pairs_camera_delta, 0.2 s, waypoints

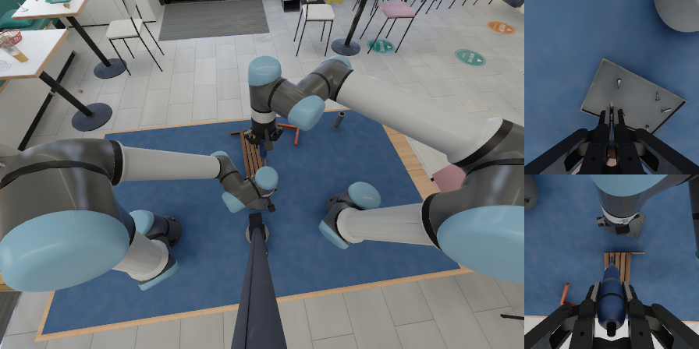R 5 -114 650, 0 43 90, -98 16 -8, 30. L 4 100 835, -4 32 95, -93 34 -16, 2. Camera 843, 0 -43 -90

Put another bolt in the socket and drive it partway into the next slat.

R: position x=+0 y=+0 z=+0 rotation rx=+0.0 ry=+0.0 rz=-0.1 grip=-30 | L: position x=-20 y=-5 z=-18 rotation rx=-4.5 ry=+2.1 rz=-1.6 grip=-2
